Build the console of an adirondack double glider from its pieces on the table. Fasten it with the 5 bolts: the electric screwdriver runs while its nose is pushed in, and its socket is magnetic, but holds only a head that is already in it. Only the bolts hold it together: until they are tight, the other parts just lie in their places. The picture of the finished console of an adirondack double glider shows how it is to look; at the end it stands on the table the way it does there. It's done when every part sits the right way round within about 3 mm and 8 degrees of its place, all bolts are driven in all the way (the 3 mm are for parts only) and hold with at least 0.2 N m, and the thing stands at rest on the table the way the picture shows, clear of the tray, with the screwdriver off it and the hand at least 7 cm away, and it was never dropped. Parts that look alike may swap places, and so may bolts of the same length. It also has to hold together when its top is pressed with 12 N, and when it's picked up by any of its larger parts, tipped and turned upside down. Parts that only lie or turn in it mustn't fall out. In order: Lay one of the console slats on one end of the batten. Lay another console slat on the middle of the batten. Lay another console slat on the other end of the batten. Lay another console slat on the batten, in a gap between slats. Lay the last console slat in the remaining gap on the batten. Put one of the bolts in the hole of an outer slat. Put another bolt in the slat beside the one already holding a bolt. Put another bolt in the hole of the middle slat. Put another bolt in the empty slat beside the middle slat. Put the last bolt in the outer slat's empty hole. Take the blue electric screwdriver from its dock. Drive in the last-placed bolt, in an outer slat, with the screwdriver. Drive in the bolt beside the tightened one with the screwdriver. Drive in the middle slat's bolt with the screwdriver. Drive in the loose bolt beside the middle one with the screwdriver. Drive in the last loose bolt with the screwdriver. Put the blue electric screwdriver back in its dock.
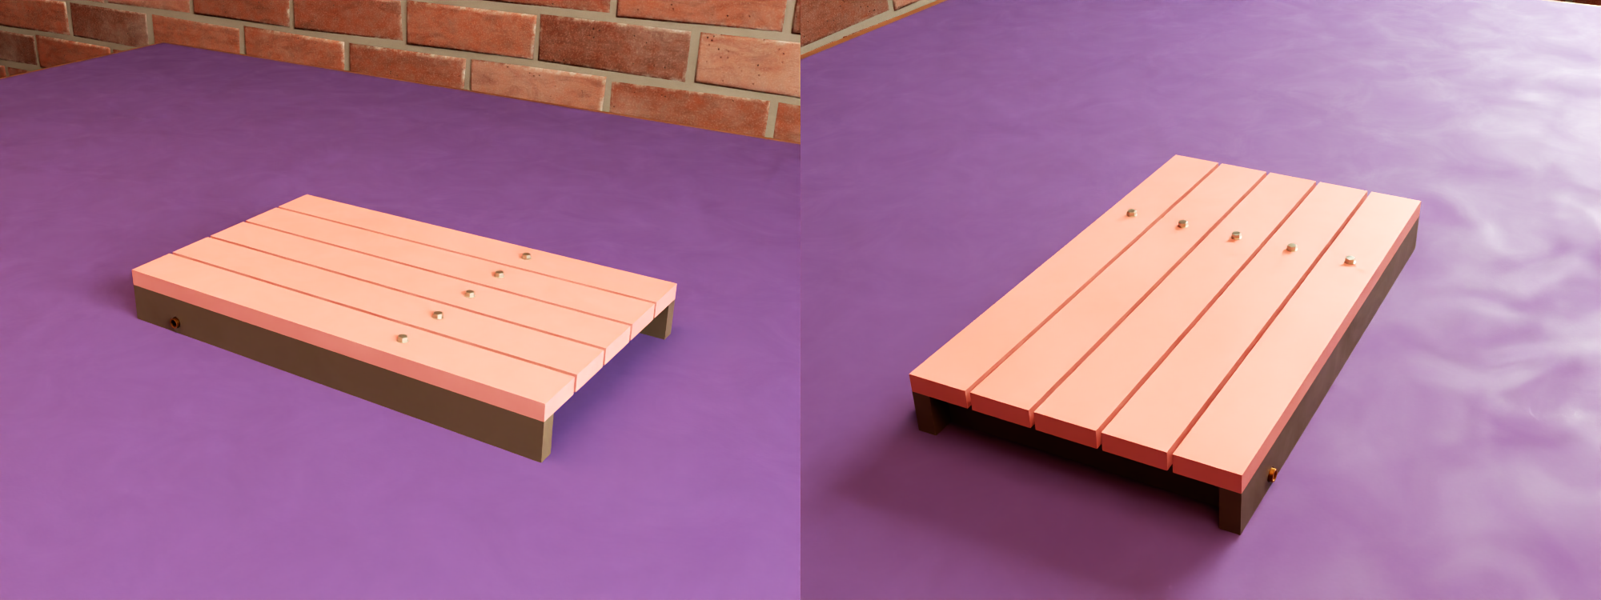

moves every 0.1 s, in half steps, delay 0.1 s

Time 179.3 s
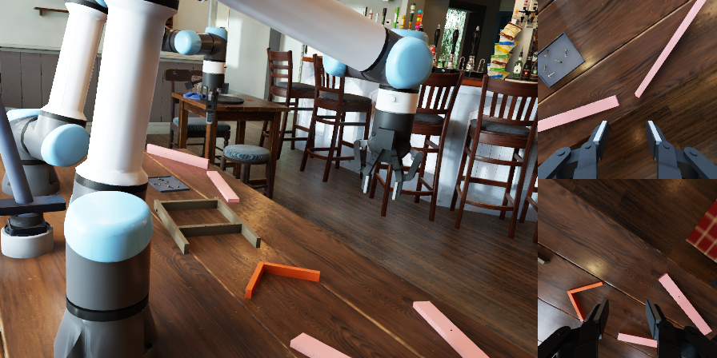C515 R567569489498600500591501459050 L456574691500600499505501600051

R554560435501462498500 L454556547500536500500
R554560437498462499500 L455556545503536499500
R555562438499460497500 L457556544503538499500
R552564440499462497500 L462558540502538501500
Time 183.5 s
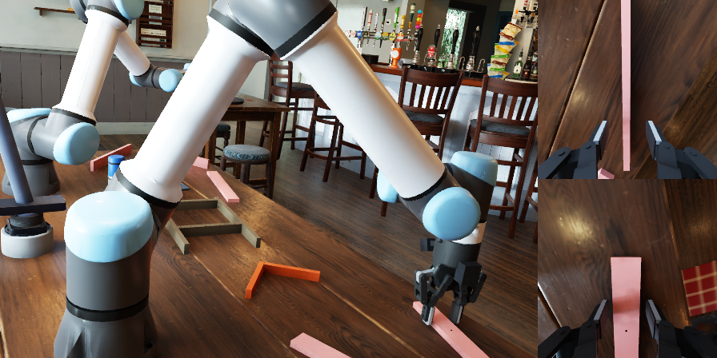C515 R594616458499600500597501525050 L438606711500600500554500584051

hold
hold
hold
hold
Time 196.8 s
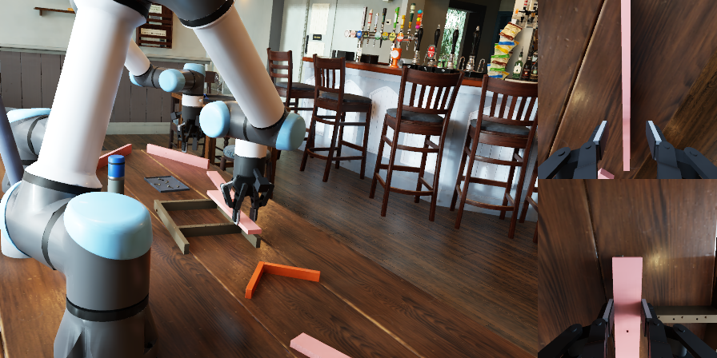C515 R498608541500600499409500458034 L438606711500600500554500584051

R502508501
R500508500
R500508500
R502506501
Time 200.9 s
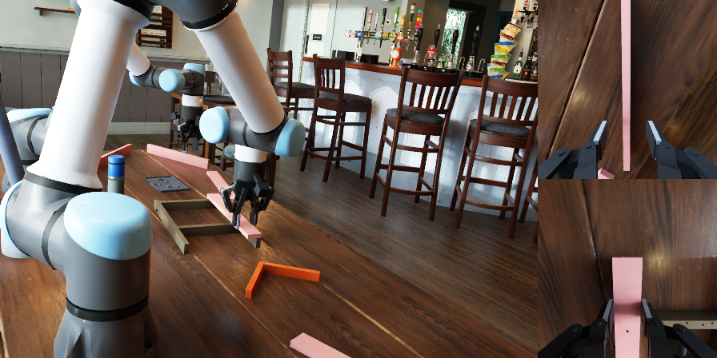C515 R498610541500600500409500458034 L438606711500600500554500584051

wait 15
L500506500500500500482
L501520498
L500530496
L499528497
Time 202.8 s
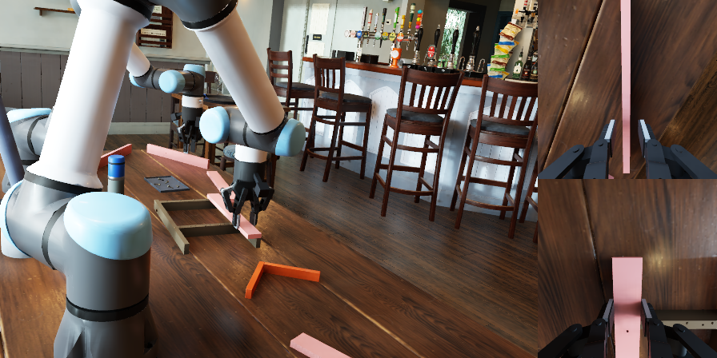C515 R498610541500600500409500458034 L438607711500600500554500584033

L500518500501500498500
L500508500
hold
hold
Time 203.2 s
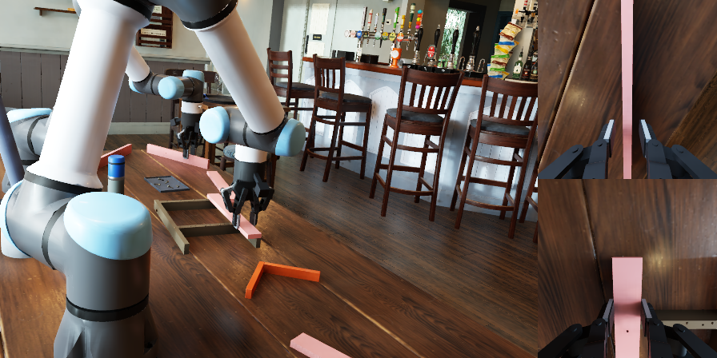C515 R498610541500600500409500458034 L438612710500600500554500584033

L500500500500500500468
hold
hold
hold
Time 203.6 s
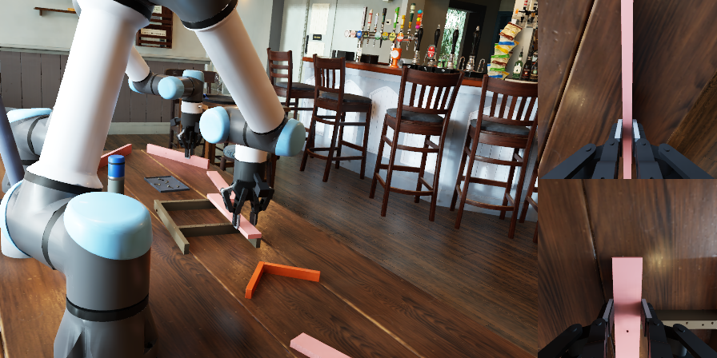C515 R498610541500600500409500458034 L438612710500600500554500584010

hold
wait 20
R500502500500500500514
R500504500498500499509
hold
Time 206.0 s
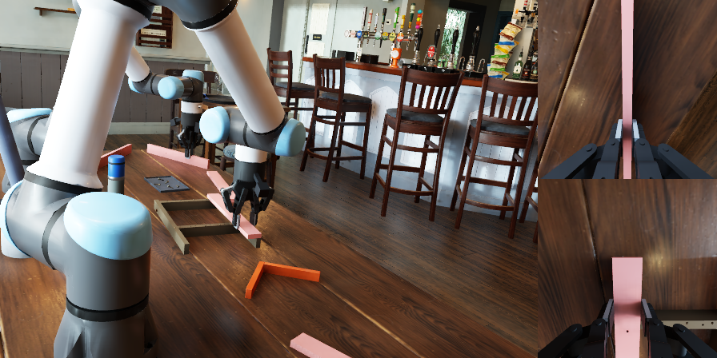C515 R498610541500600500409500458034 L438612710501600500554500584010

R500500500500500500500
hold
R502484501 L501484498
R501462503 L503460497
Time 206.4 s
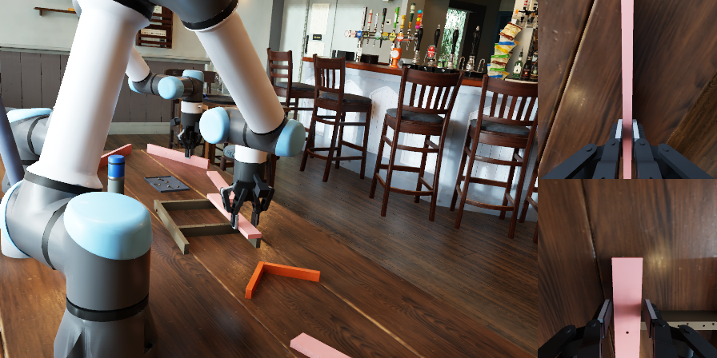C515 R498610541500600500409500458043 L438612710501600500554500584010

R498446514502494501500 L513438482496494498500
R492446527505486503500 L524430458491486496500
R489452533509478504500 L531436442487478494500
R489460533512470508507 L536446431481472493500
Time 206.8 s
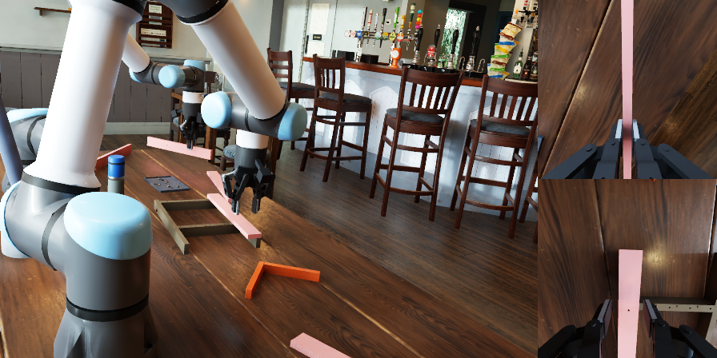C515 R498601544499600502411500454043 L441600706502600497550501587010

R491464533515466507500 L539456425477470492500
R488466534515466505500 L542460425477470492500
R488466536515468505500 L543466425477470494500
R488468536515468505500 L544468424476470495500
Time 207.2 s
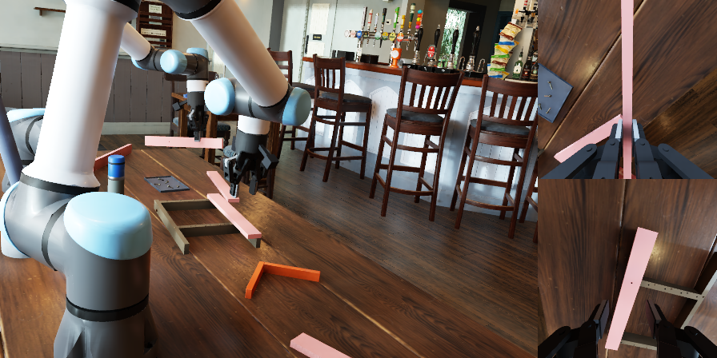C515 R495592552494599511425502434050 L449590690510598485530512595010

R488468536518468504500 L543468421476470495500
R487468538519468502500 L544468419476470495500
R487472538517468501500 L545468417473472496500
R489472539517468501500 L544468415472472498500
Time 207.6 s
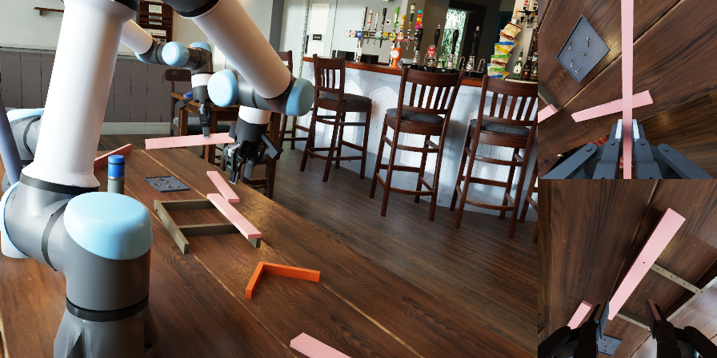C515 R493585560487597521443510419050 L458583673518594472509527596010

R489472539520468500500 L542468418471472500500
R486472540521468498500 L544470419471472500500
R486470540521470498500 L542472418471474502500
R488468541521470498500 L541470417471474502500
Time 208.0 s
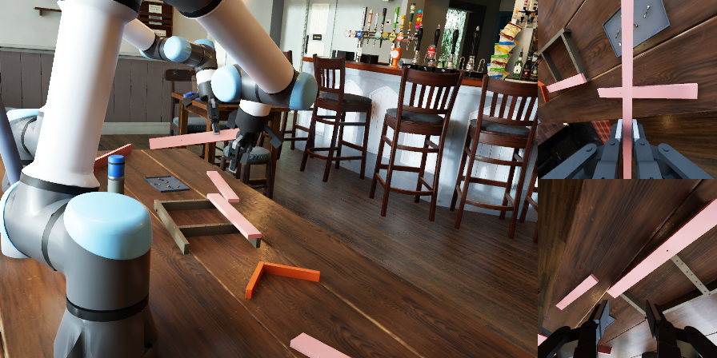C515 R490579568482594530465522409050 L468576655526587458489546588010

R490468541521470497500 L541470420472474503500
R489468543521470497500 L542472423471476504500
R488470541521470497500 L540478428471480504500
R488472541522470495500 L534484436474482503500
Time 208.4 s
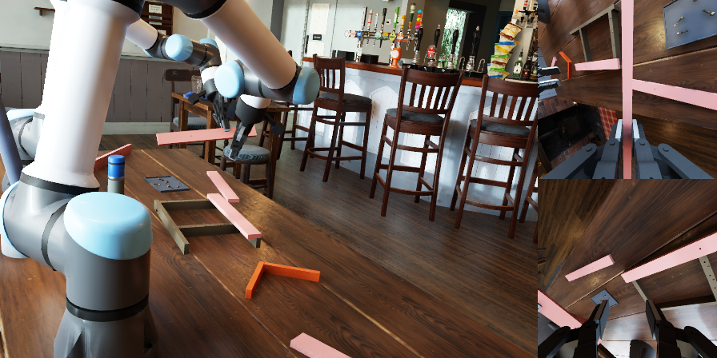C515 R487572578476589539486537408050 L476570638533578447472561574010

R488474541525472494500 L529488447481486502500
R488476541525472494500 L525492456488492501500
R488476541523472493500 L517496468493496501500
R487474542524474491500 L512502479
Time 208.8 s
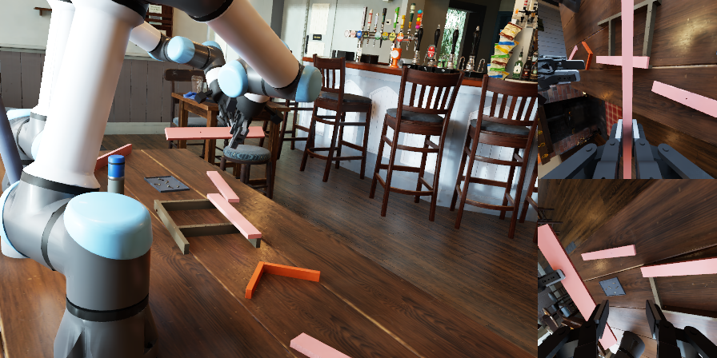C515 R485566587470583548508552415050 L483567626537572441463570562010

R489474543527474490500 L506502487
R488480541526474492500
R487484542523478493500 L500500500
R484486548521482492500
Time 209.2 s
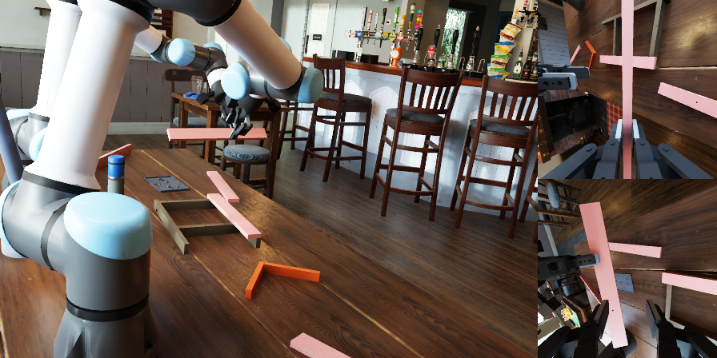C515 R482561596465576555528565429050 L484568623537571440463571560010

R484496543513488495500
R486508531505496498500
R490516522
R491516515
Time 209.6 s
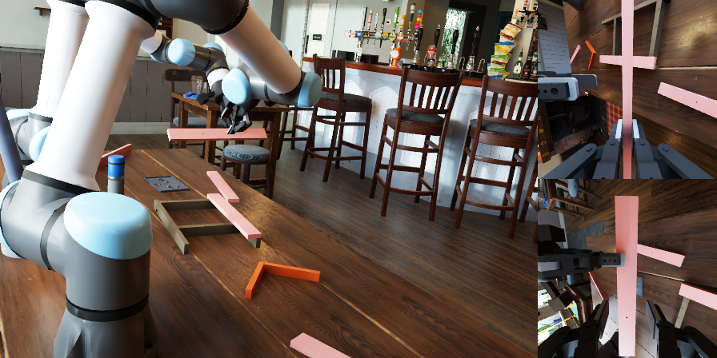C515 R479561605463572559537570439050 L484568623537571440463570560010

R491516514
R491514514
R495512511
hold
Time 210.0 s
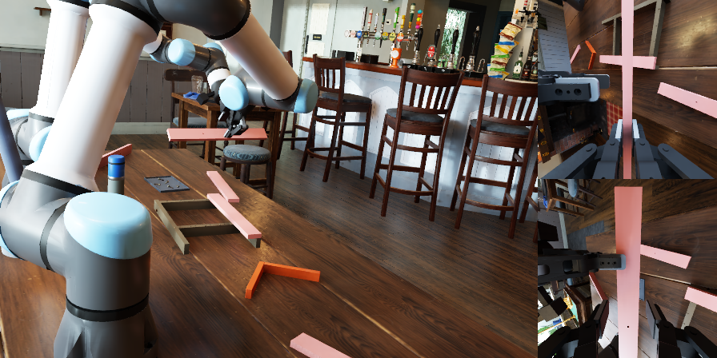C515 R477564608463571559537570439050 L484568623537571440463571560010

R500500500
hold
hold
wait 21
R497502507
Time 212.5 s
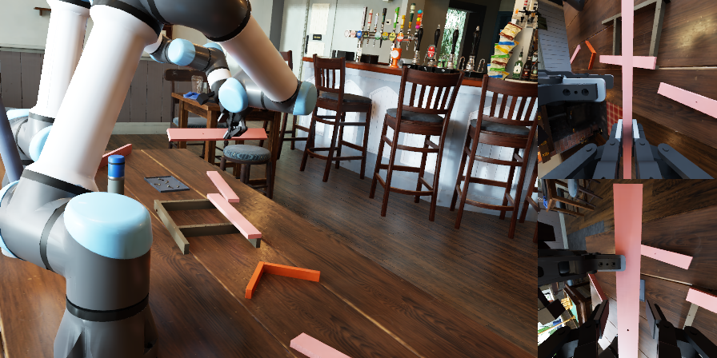C515 R477565608463571559537570439050 L484568623537571440463571560010

R492506516503500499500
R490512517
R492518512
R497516507
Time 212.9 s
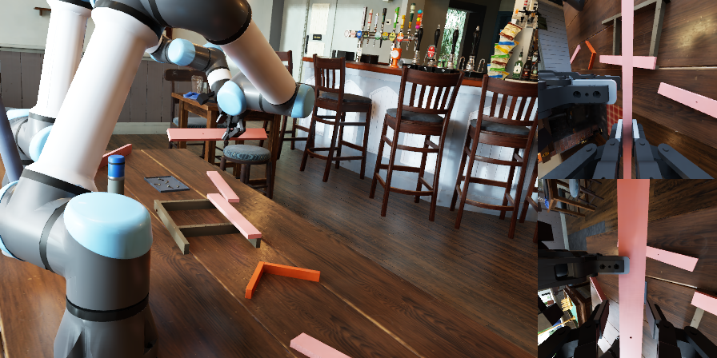C515 R475566611463571560537570439050 L484568623537571440463571560010

R499512502
R500508500
hold
hold
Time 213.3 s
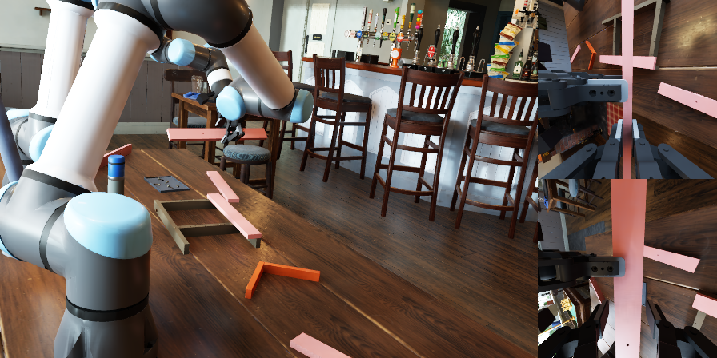C515 R475569612463571560537571440050 L484568623537571440463571560010

R500500500500502500470
hold
R500500500500500500500
hold
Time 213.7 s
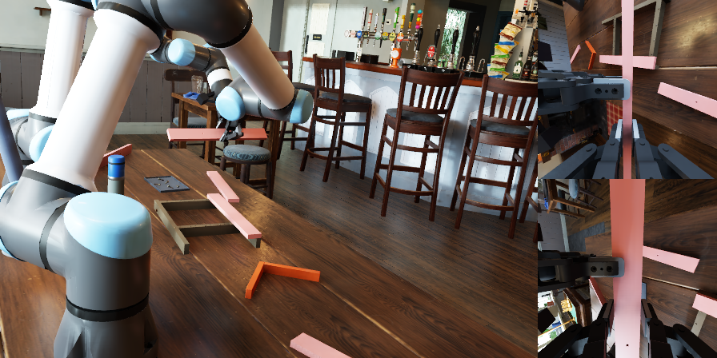C515 R475569612464571560537571439034 L484568623537571440463571560010

hold
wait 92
L500500500500500500526
hold
R500500500
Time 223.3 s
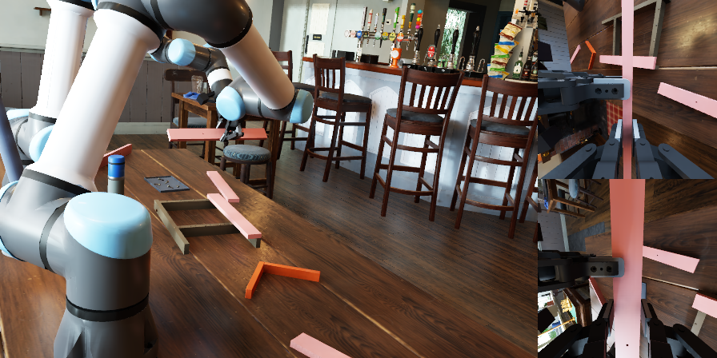C515 R475569612464571560537570439034 L484568623537571440463571560021

hold
R502502496 L499498502
R503512484501498498500 L491482515
R505522469500496496500 L477468531
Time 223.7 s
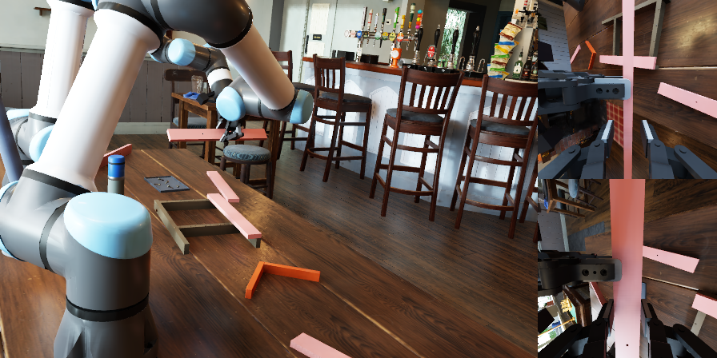C515 R475569612464571560537570439034 L484568623537571440463571560036

R505526460498488486500 L452468551502496505500
R500524456497480479500 L432478561504492511500
R500522458495476473500 L420494562506490516500
R500520458495476473500 L412510561508486521514
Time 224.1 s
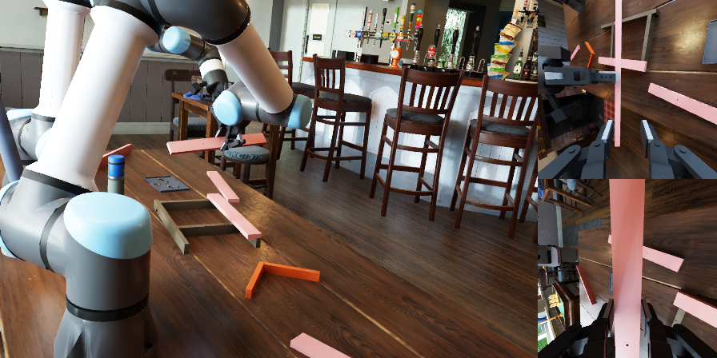C515 R476574604465575557548566443034 L475562633537573442459568560036

R499518460492474474500 L410522560509484524500
R496518461492474474500 L410528560510484522500
R496518461492474474500 L410532560510484522500
R497520459494472475500 L411534558511482523500
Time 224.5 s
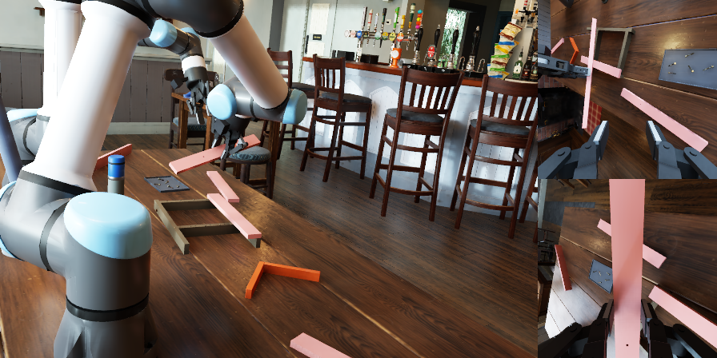C515 R476579595470583548570553452034 L456565646532581451442558558050

R497518459493472477500 L411536558511482523500
R497516459490472478500 L410536555512482521500
R497516459490472478500 L409536555514482522500
R494516460492472479500 L409534553514482522500
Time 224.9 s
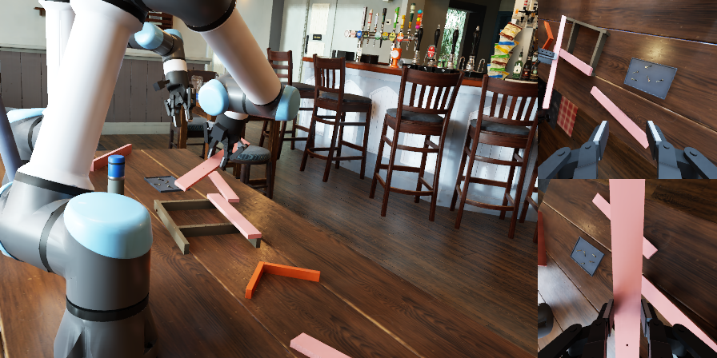C515 R475583586477590538587537467034 L437573659525588461427544553050

R492518461491470481500 L408534552513480519500
R494520462489470482500 L412534552514480517500
R496520461489470482500 L412536556516480518500
R497520459489470482500 L412534556516480518500
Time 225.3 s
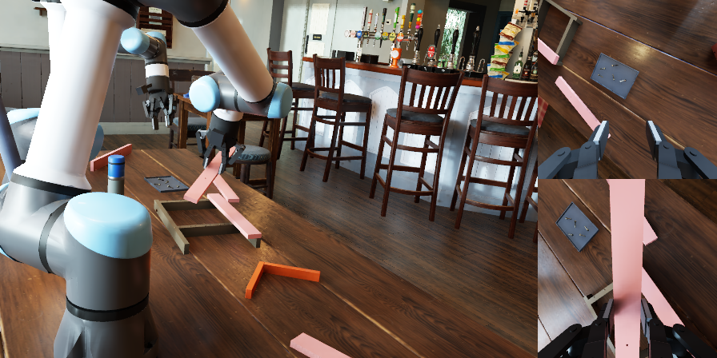C515 R474587577483595527597522486034 L417580670518594472415529544050

R496520461488470483500 L412532556514478517500
R494520460487468485500 L410534557517478517500
R496522461487468485500 L412536556517480517500
R497524463487468485500 L414536553517480515500
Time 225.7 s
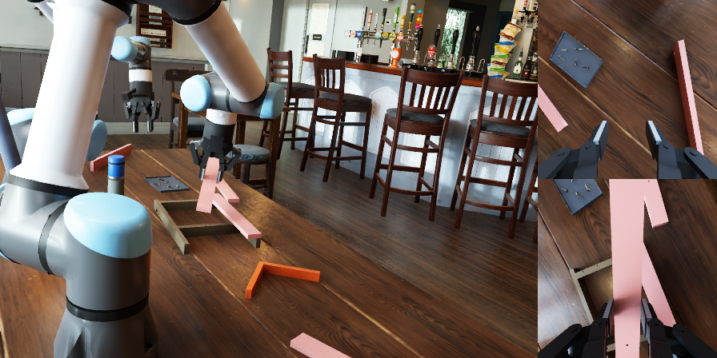C515 R473591568489598516599509508034 L398587683511598484407515532050

R498524466486468487500 L420538549516480514500
R498526466485468489500 L427540543515482511500
R498532466487472490500 L442540535511486510500
R497536468488478492500 L452540526510490507500
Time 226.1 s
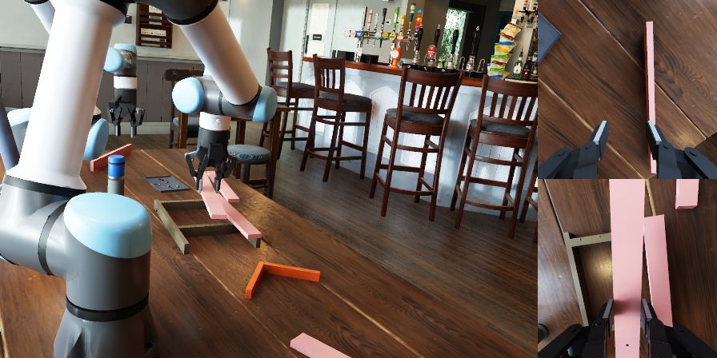C515 R472597561496600505595502532034 L381595693504600495402504520050

R498536477494488495500 L470538517506494505500
R498534486 L482536511
R498526495 L492530507
R498518499 L497522503502500501500
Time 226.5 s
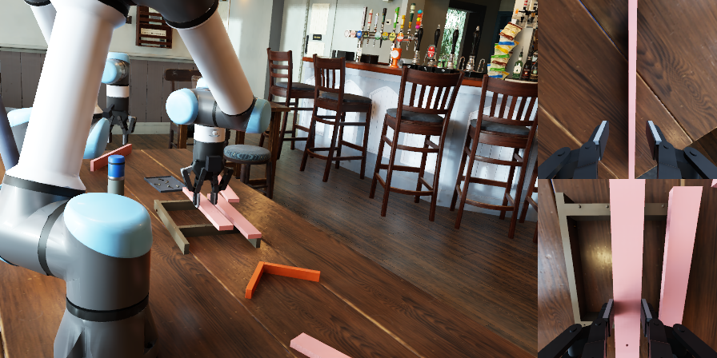C515 R472605555500600499591500542034 L374603698500600499401501515050

hold
R500502500
hold
R500500500
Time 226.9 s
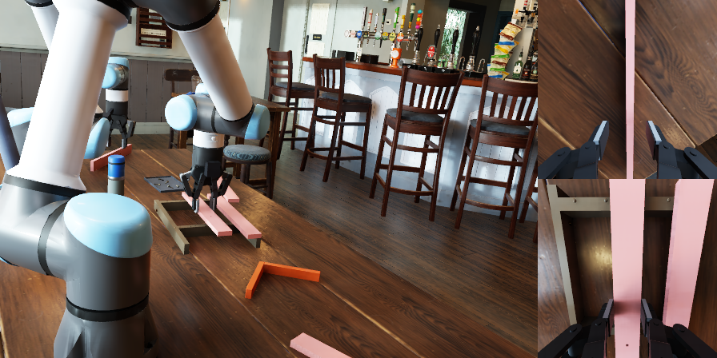C515 R471607555500600499591500542034 L373606698500600500401500515050

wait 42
R500502500502498501500
R498506499
R498508499
R500510500
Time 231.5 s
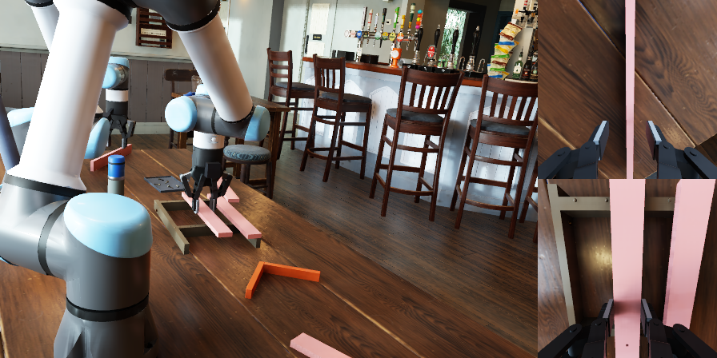C515 R471608555500600500591500542034 L373606698500600500401500515050

R500510500
R500508500
hold
R500502500
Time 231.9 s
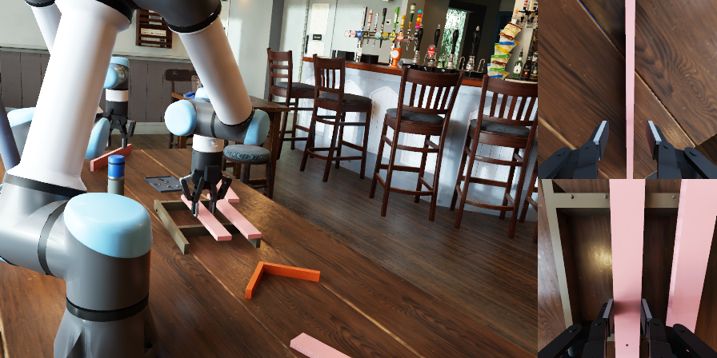C515 R471610555499600500591500542034 L373606698500600500401500515050

hold
hold
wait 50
L500504500500500500482
L497514501
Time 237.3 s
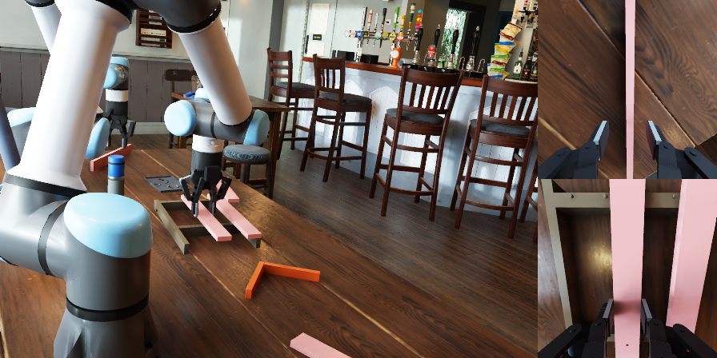C515 R471610555500600500591500542034 L373606698500600500401500515050

L495526502
L495528502
L497522501
L500510500
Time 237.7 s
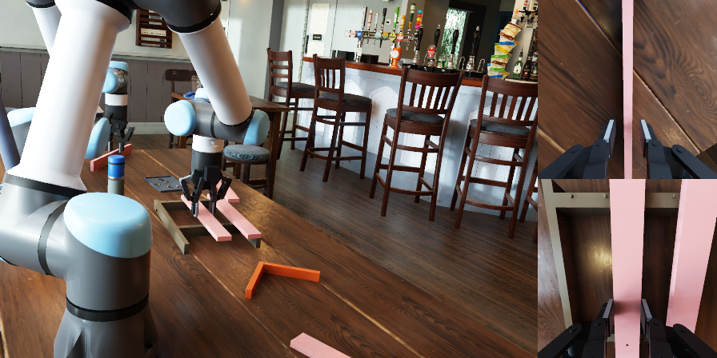C515 R471610555500600500591500542034 L372610698500600500401500515032

hold
L500500500
L500500500502498501468
hold
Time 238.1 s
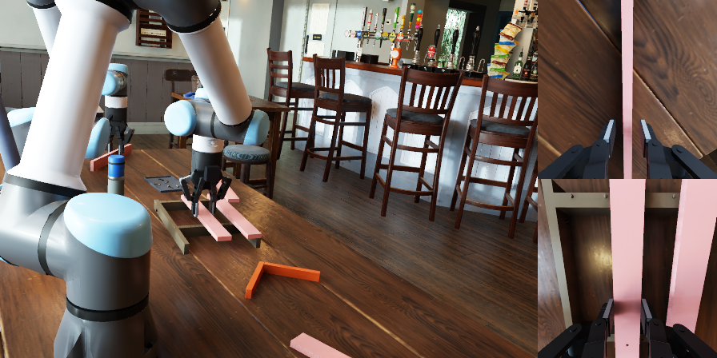C515 R471610555500600500591500542034 L372612698500600500401500514032

L500500500500500500500
hold
hold
hold
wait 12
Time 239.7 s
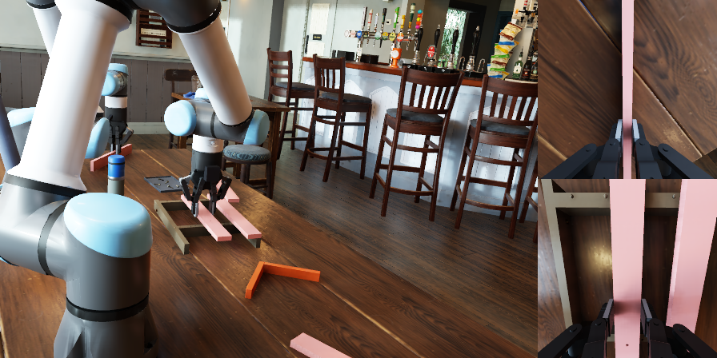C515 R471610555500600500591500542034 L372612698500600501401500514010

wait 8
R500502500500500500515
R500502500500500500509
hold
hold
R500496500 L500496500
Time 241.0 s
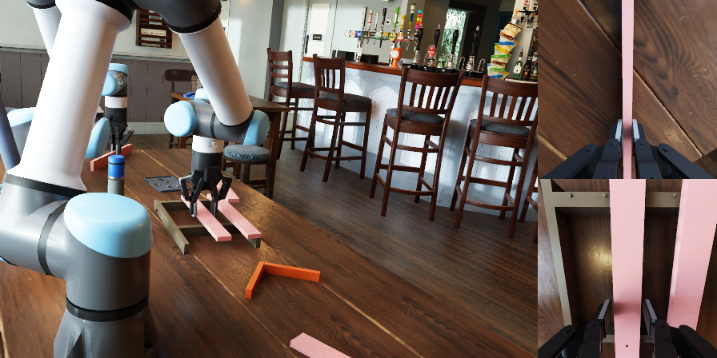C515 R471610555500600500591500542043 L372612698500600501401500514010

R499476502 L501476498
R500454504502502501500 L505452494
R499448511506512501500 L516442479496492498500
R497456516510522502500 L528448462492482498500
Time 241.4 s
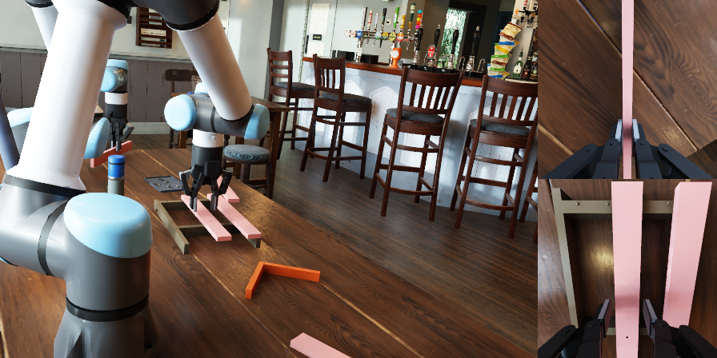C515 R471605555500600501591500542043 L373607698500600501401500514010

R496466518511530505500 L539460454487474499500
R496474518513534506507 L545470450485468500500
R499480517515534507500 L546478449485466500500
R499482517514534509500 L547480447485466500500
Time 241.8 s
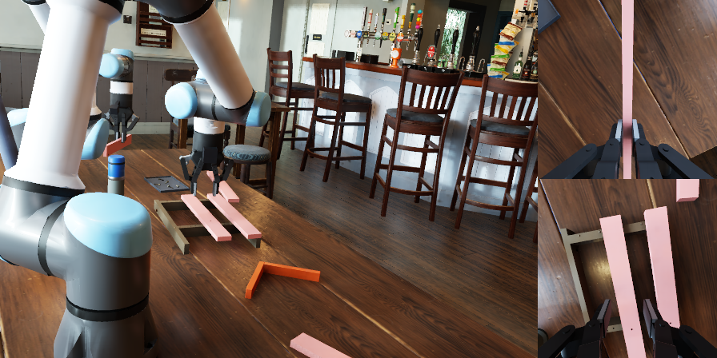C515 R470597559498600509598500522051 L380598689501600493400501496010

R498482519513534510500 L547486442482466501500
R497482521513534510500 L547488442484466501500
R497482521515534511500 L547490442483466503500
R496482522515534511500 L546490444483466503500
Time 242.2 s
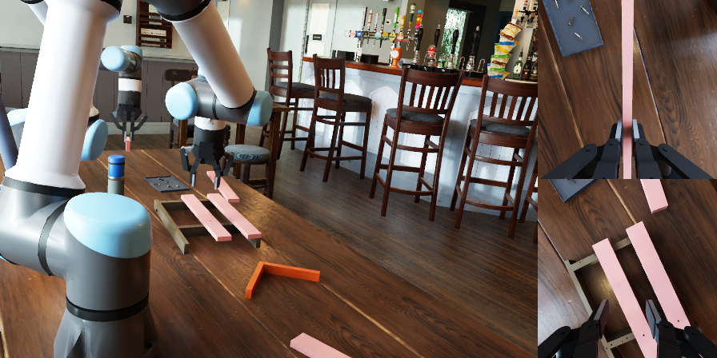C515 R470593563496598520600505496050 L390594676503599483405498470010

R498484523512532512500 L546490444483466503500
R498484523512532512500 L548492443482466505500
R499482522513532515500 L549492441481466507500
R496482522513532515500 L548492443481468507500
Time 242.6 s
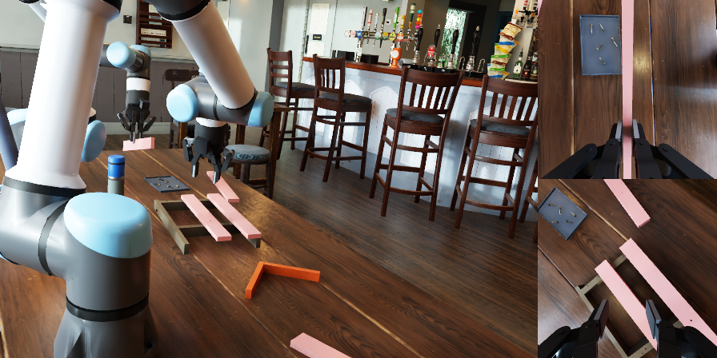C515 R469590568494595530595515472050 L400592664505596473415490448010

R496484522512532517500 L550492444481468507500
R496484522514530517500 L550494444481466507500
R498486523514530517500 L548494443482466509500
R497486525511532518500 L548494443482468509500
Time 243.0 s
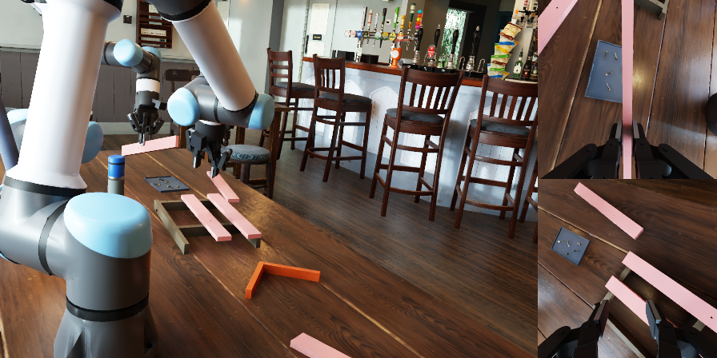C515 R469586573491591541583529453050 L411591652507592462432477431010

R497488525510530520500 L550494444482470509500
R497486525512530521500 L548494443482468511500
R498486523512528521500 L547494442481468513500
R495486524512528521500 L547492442481470513500
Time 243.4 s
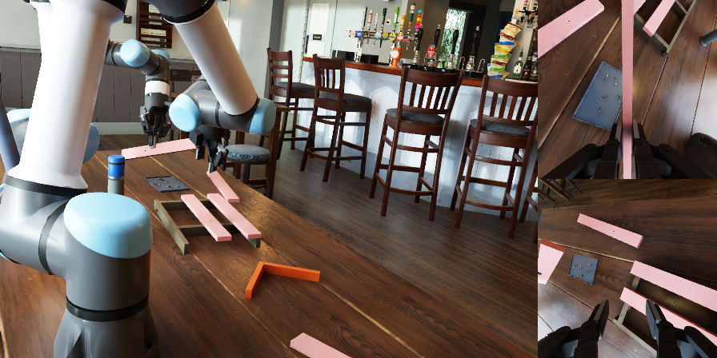C515 R468583579489586550565544438050 L421589639509588453452463421010

R495488524511528523500 L544492443481470513500
R495488524511528523500 L546490444481470513500
R497490525511526525500 L546490444480472515500
R496492527511526525500 L546492444480472515500
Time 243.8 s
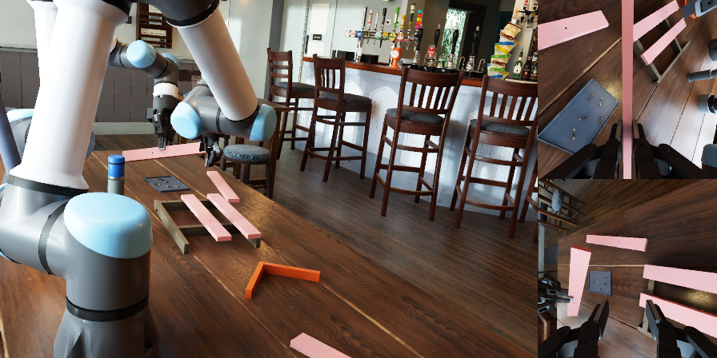C515 R467580584488579560542559430050 L431588627511582444476448418010

R496496531511526525500 L546494444481472518500
R493500534510522522500 L545496446481474518500
R494508532507512514500 L542496447482476516500
R496514527 L540496452483478514500
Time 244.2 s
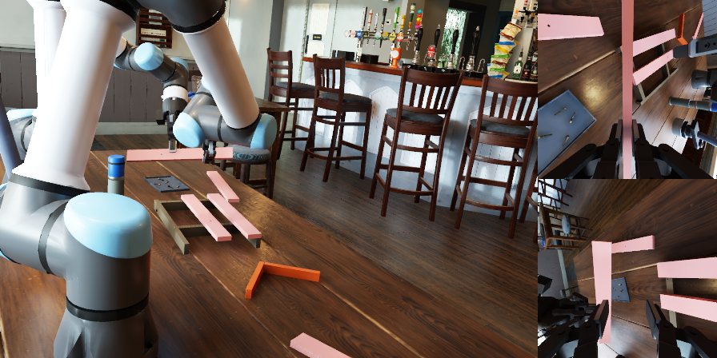C515 R466579591486573567517569429050 L440586615512576436500435424010

R496516522 L533500458489484510500
R496516518 L525504465493490506500
R497518516 L516506474
R498516514 L508508484
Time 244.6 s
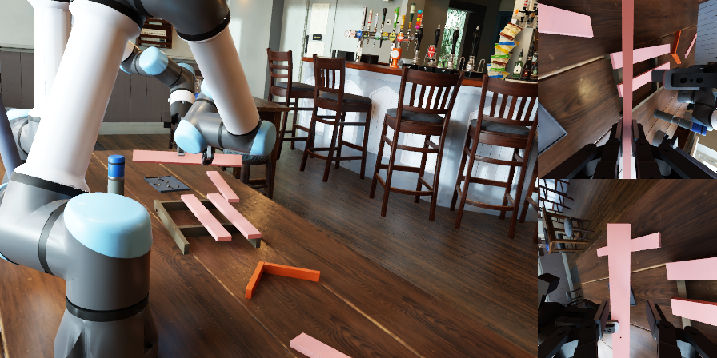C515 R465583596486572568514570430050 L447586605513571431514430430010

R498510508
hold
hold
L500500500
